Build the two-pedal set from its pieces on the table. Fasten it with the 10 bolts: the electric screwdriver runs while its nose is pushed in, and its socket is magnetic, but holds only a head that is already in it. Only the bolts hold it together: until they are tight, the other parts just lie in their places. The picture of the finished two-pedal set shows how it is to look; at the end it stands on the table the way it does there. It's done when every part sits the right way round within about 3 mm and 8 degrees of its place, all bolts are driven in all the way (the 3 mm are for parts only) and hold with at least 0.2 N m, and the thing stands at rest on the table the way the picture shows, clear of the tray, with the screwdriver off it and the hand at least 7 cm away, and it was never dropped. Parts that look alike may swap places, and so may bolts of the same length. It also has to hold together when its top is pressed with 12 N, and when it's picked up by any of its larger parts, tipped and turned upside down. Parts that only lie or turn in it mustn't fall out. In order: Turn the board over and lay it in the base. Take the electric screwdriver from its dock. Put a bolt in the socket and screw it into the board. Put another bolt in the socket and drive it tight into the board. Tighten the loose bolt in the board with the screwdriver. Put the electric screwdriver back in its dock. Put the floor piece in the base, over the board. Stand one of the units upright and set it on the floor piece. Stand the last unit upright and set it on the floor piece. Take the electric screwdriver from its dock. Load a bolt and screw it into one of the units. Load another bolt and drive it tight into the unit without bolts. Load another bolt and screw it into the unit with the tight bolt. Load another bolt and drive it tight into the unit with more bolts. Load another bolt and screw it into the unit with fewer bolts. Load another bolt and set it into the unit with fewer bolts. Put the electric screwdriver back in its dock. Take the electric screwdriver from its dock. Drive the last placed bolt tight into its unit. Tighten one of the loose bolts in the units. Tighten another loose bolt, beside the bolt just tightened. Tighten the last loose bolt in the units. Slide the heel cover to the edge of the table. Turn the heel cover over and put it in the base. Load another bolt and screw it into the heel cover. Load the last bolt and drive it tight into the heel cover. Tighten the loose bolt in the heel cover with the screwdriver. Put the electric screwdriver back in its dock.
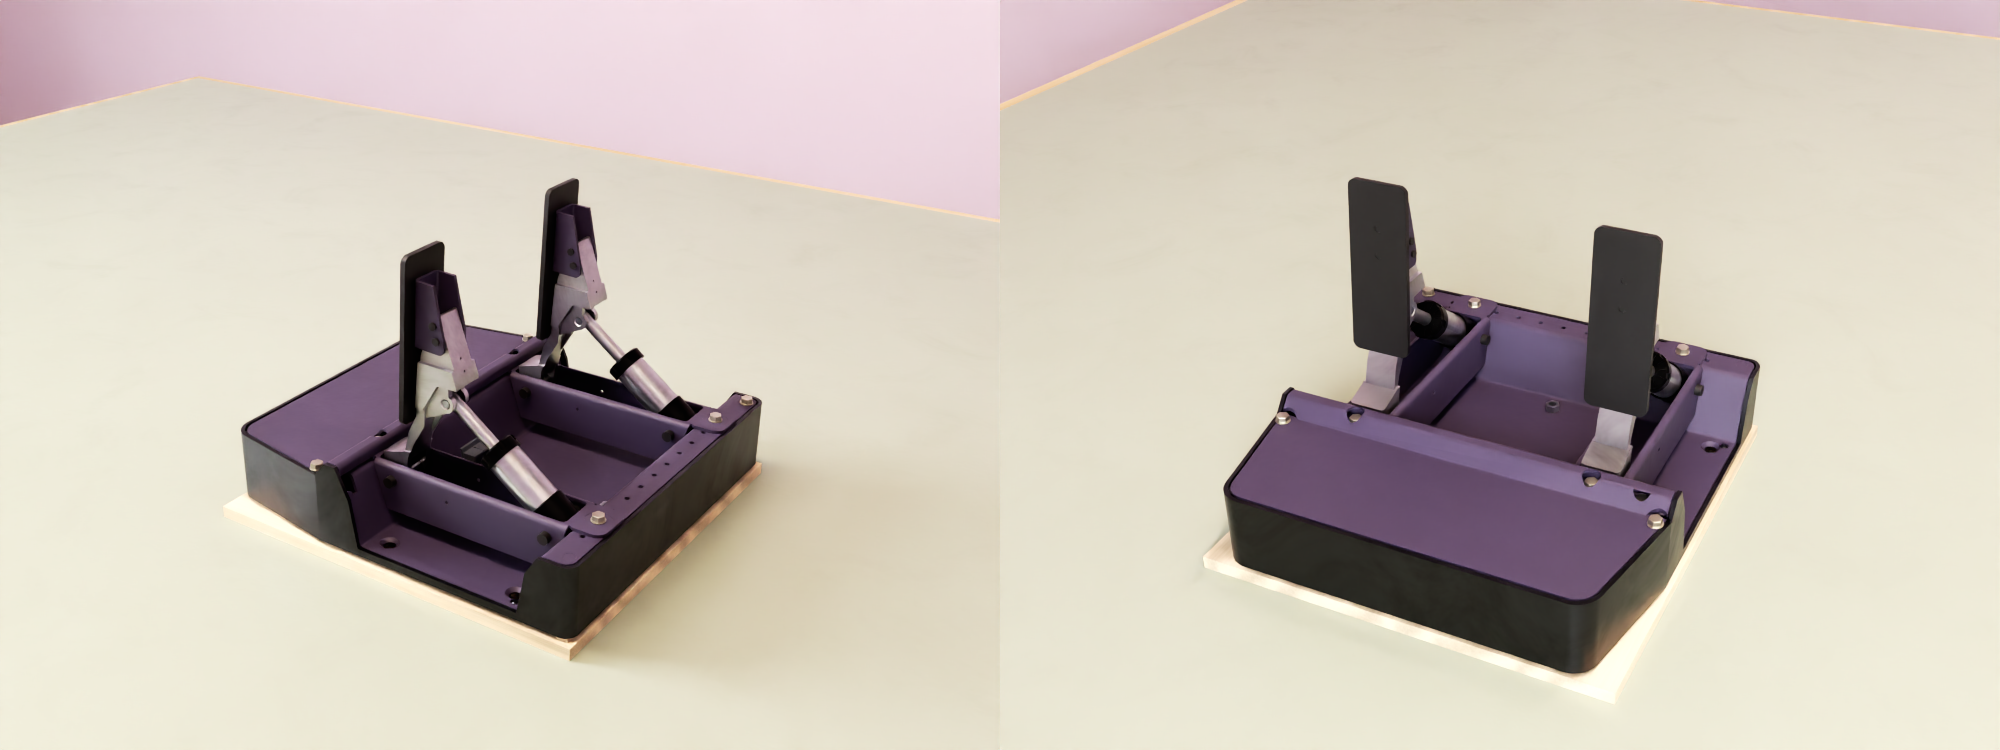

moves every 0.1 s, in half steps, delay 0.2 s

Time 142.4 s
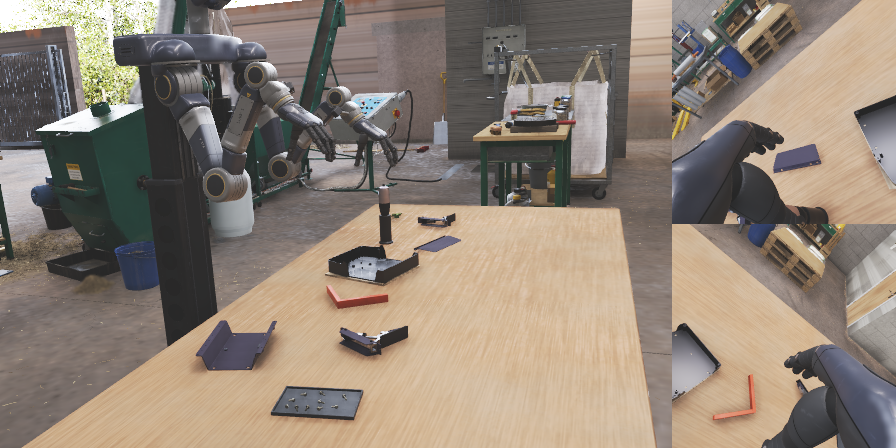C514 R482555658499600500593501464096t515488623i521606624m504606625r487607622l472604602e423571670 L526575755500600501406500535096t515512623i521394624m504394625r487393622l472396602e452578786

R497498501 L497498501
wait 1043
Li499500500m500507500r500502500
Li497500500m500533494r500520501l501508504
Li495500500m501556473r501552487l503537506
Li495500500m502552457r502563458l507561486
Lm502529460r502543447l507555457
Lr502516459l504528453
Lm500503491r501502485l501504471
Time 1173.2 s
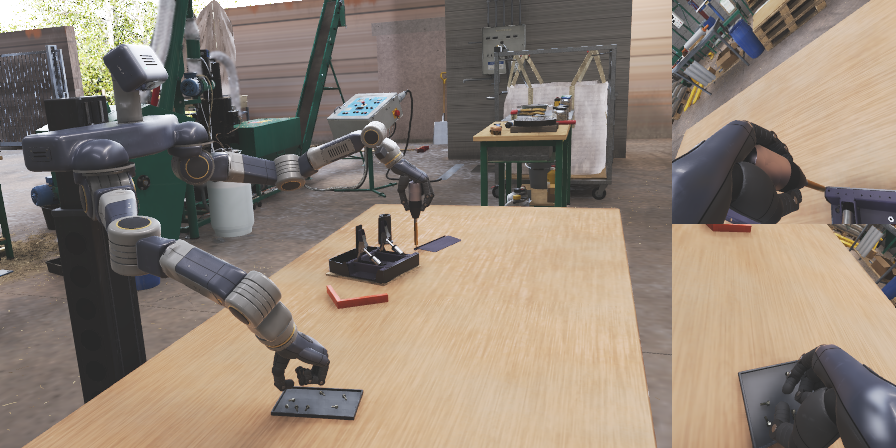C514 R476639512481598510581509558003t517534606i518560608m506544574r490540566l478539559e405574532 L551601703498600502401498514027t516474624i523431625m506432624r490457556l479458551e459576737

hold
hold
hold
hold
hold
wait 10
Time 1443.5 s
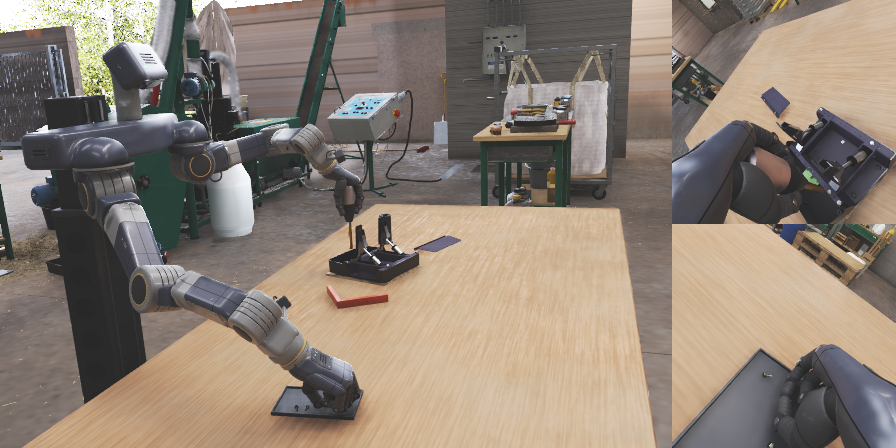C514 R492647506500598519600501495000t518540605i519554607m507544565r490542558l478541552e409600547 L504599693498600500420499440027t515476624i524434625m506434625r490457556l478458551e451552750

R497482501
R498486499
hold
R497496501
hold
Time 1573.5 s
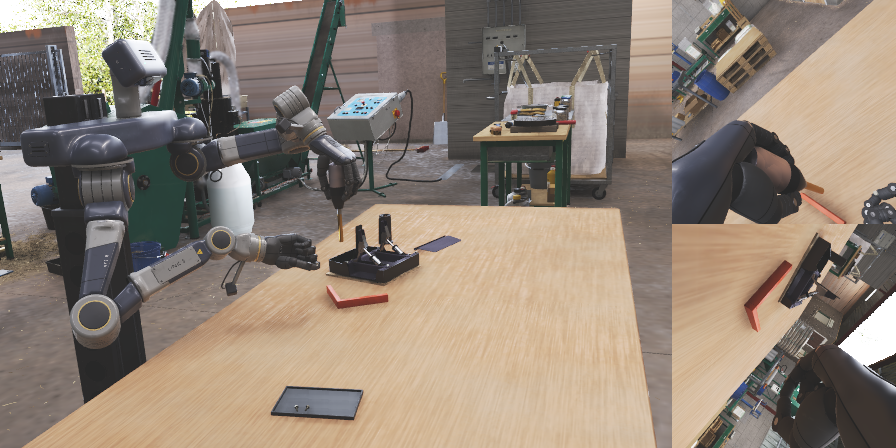C514 R486612603591518462537511592000t518540606i519553607m506544568r490541561l479541555e368625563 L497573614499600501408499539027t514476624i524434625m506434625r490457556l478458551e469544699

R522480503503508491500 L485500465m500508497
R519486500 L487500470
R513488500 L491498482
R504494501500500500500
R497498501
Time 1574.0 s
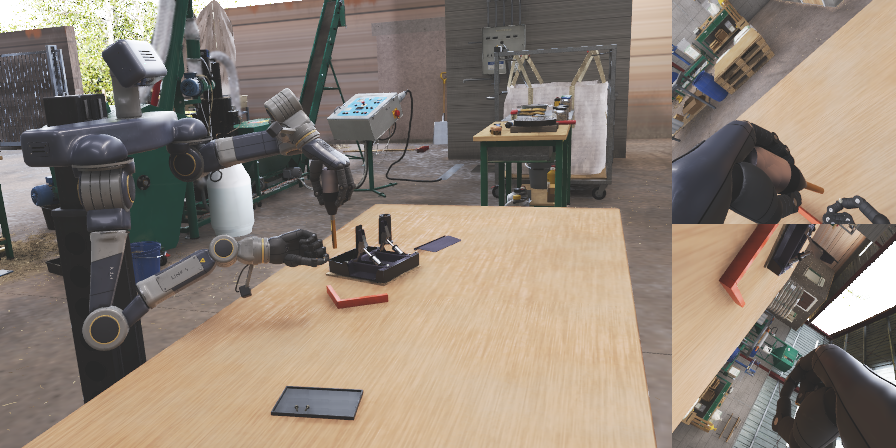C514 R491608604587510452548500588000t518540606i519553607m506544568r490541561l479541555e370630577 L494573605499600501408499539027t514476624i524434625m506434625r490457556l478458551e469544691

L497496503
hold
hold
hold
hold
hold
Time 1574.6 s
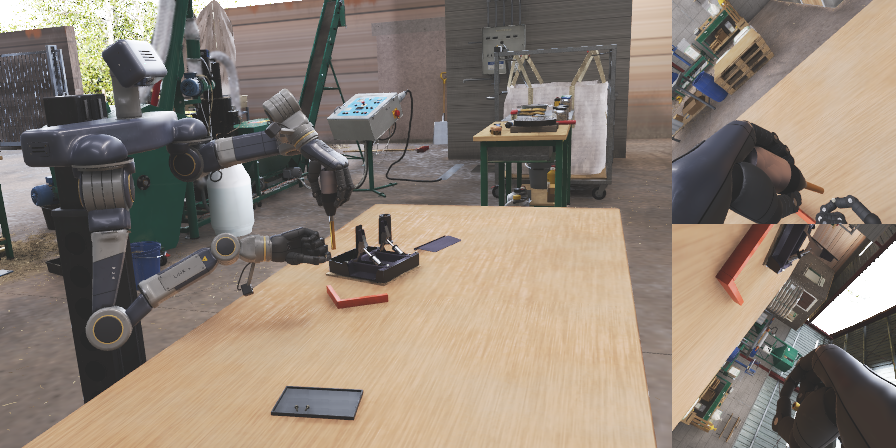C514 R491607604587511452548500588000t518540606i519553607m506544568r490541561l479541555e370630577 L493573605499600501408499539027t514476624i524434625m506434625r490457556l478458551e469544691

hold
hold
hold
hold
hold
hold
hold
hold
hold
hold
hold
hold
hold
hold
Lt502480495
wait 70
L493498502500508500500
L482500502500522500500e502504518
L476502502500532500500
L475502504500534500500
L480500504498528499500
L490500503498514499500
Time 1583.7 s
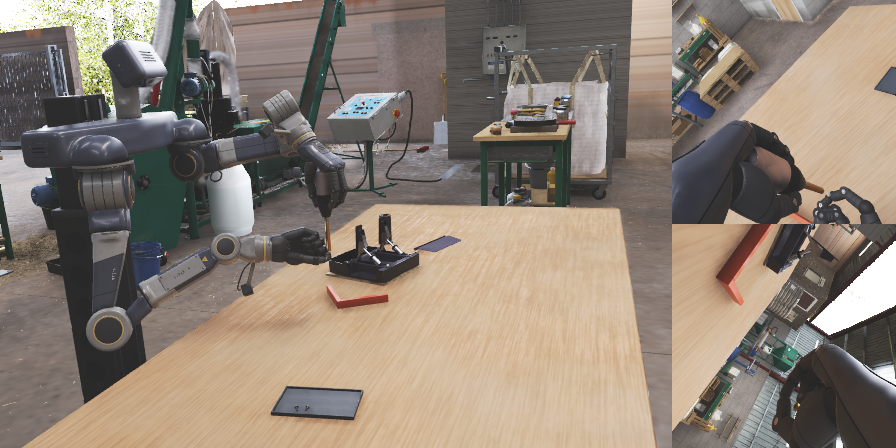C514 R491607604587511452548500588000t518540606i519553607m506544568r490541561l479541555e370631576 L489574605499600501418499557027t514476624i524434625m506434625r490457556l478458551e469546695

R497498501 L496498501
hold
hold
hold
hold
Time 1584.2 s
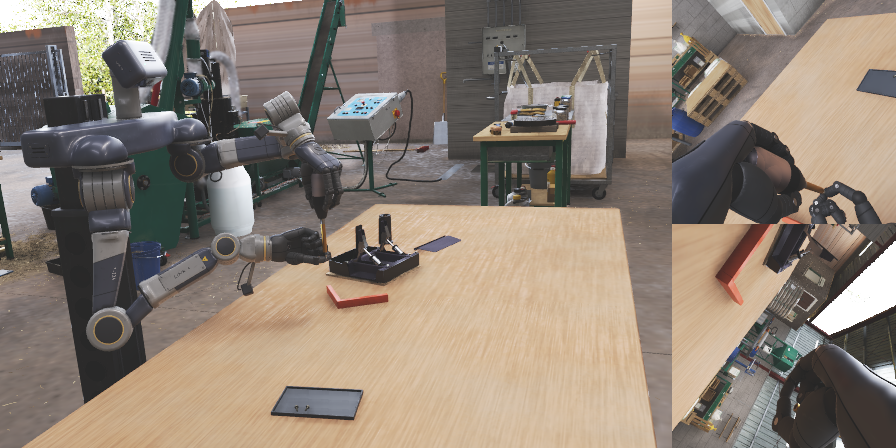C514 R491607604587511452548500588000t518540606i519553607m506544568r490541561l479541555e370631576 L488575605500600501422499562027t514476624i524434625m506434625r490457556l478458551e470548696

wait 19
L499500502500502500500
L499500502500504500500
L499500502500504500500
L498500499
L498500499500502500500
hold
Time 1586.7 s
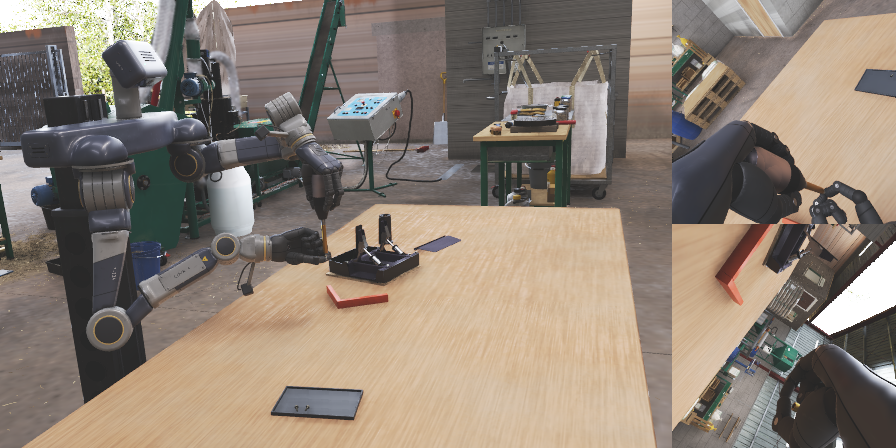C514 R491607604587511452548500588000t518540606i519553607m506544568r490541561l479541555e370631576 L489575605500600501423499564027t514476624i524434625m506434625r490457556l478458551e470549696

L497498501
L497500501
hold
L499498504500496500500
L499498504500490500500
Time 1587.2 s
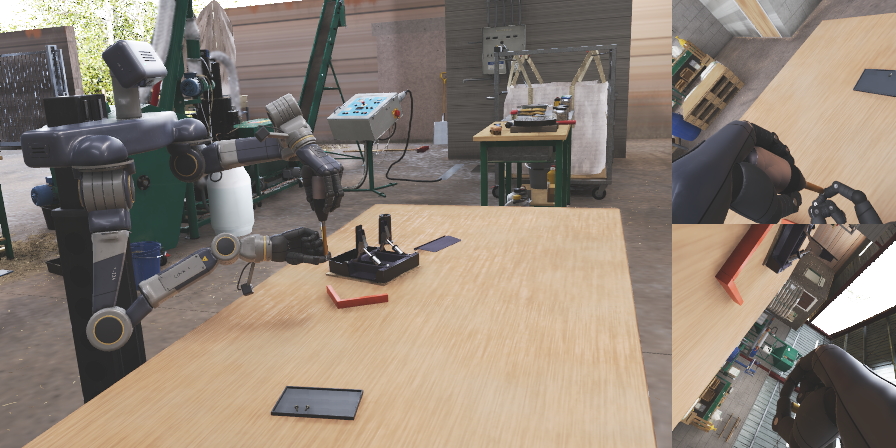C514 R491607604587511452548500588000t518540606i519553607m506544568r490541561l479541555e370631576 L489576605499600501423499564027t514476624i524434625m506434625r490457556l478458551e470549696

L497498503500484500500
L495498502500482500500e499488491
L497498503501492498500i499509497
L496498501501514498500
L496498501500530500500
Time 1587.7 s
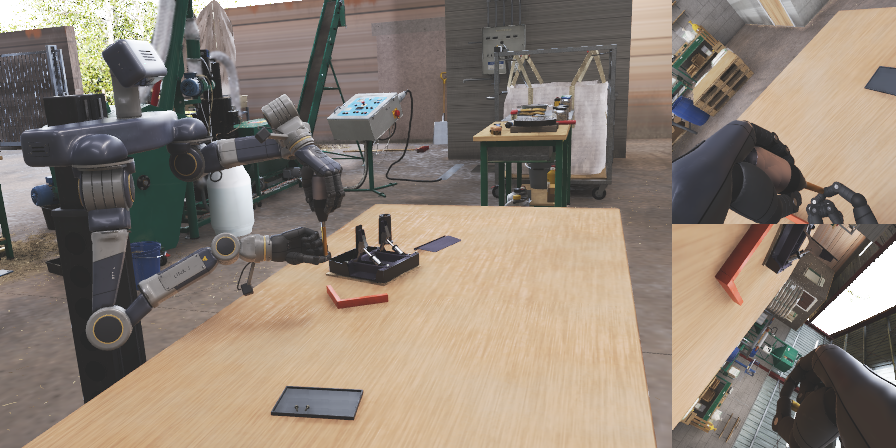C514 R491607604587511452548500588000t518540606i519553607m506544568r490541561l479541555e370630577 L489576605499600501417499555027t514476624i524434625m506434625r490457556l478458551e470548695

L497496501500536500500
L497498503500534500500
L495498502500530500500
Lm499509497e499502508
Re504504501 L497496501497490501500
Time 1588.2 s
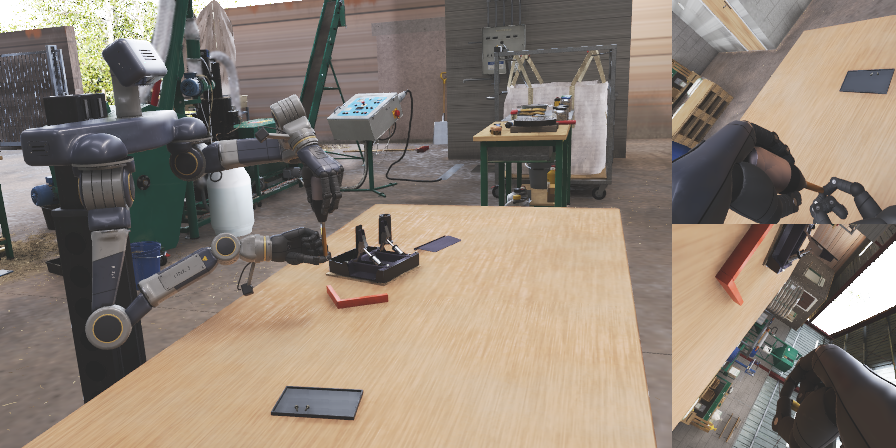C514 R491607604587511452548500588000t518540606i519553607m506544568r490541561l479541555e370630577 L488577605500600502435499576027t514476624i524434625m507434625r490457556l478458551e470551698

L499496504499472502500
L499496504500466500500
L499498502500464500500
L500496500500462500500
L501498498500466500500
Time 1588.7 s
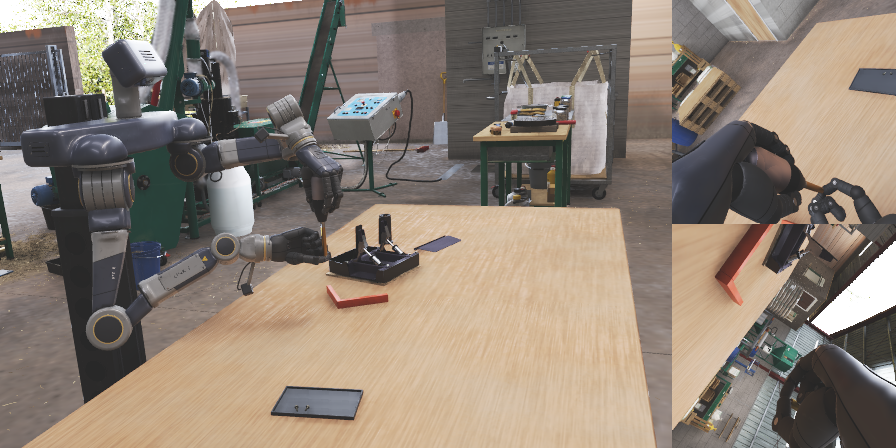C514 R491607604587511452548500588000t518540606i519553607m506544568r490541561l479541555e370630577 L488577606499600501421499562027t514476624i524434625m506434625r490457556l478458551e470548697

L499498497500476500500
L498496499501494498500
L497496501501516498500
L495498502500532500500
L495500502500540500500e504514525
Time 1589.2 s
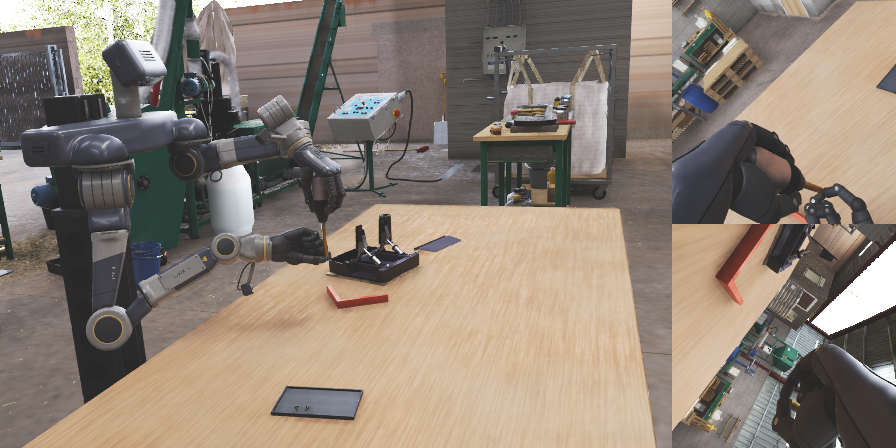C514 R491607604587511452548500588000t518540606i519553607m506544568r490541561l479541555e370630577 L489577605500600501413499549027t514476624i524434625m506434625r490457556l478458551e469547694

L495500502500538500500
L497498503500528500500
hold
L499498502499492502500
L499498502500478500500
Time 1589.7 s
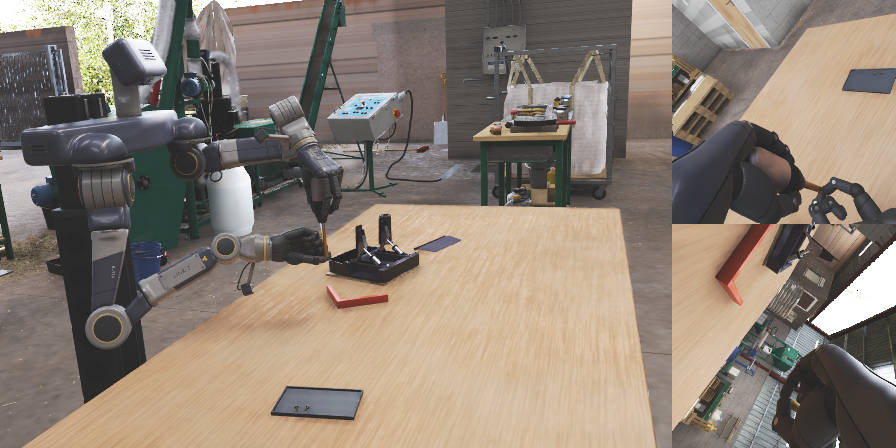C514 R491607604587511452548500588000t518540606i519553607m506544568r490541561l479541555e369630577 L488577605500600501432499573027t514475624i524434625m506434625r490457556l478458551e470550699

L497498501500478500500
L497496501500484500500
L497494501500492500500
L497490501
L497486501
